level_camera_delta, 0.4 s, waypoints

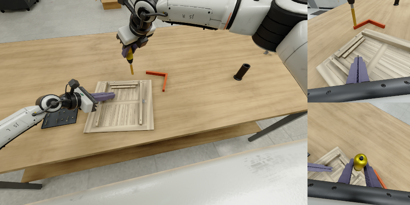R -113 335 509, -39 81 43, 74 0 67, 32. L -214 508 401, 56 57 60, 73 0 -68, 2. Base. Head -12 55. Camera 539, 0 82 57, 100 0 0

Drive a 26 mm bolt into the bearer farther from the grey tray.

R492450454499516500468 L517461474507521486498 B500500500
